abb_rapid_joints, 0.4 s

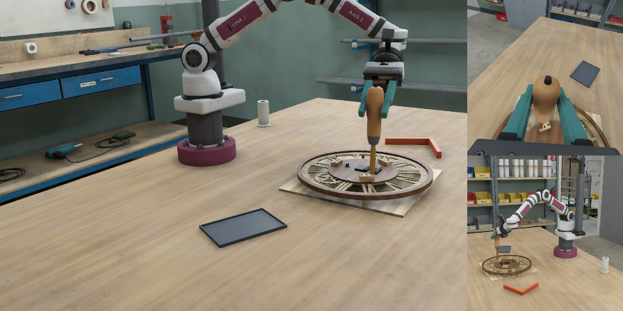R joints -24 51 73 -87 96 -85, 507 7 192, 21 -82 -53, -97 -25 1, 34. Camera 939 -892 428, -65 69 -31, 74 67 -6
MoveAbsJ [-24.4,51.3,73.2,-87.1,95.6,-84.5], vmax, fine, tool0;
g_MoveTo 34.5;

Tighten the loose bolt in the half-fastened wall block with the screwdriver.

MoveAbsJ [-24.5,51.7,73.3,-87.0,95.2,-83.7], vmax, fine, tool0;
g_MoveTo 0.3;
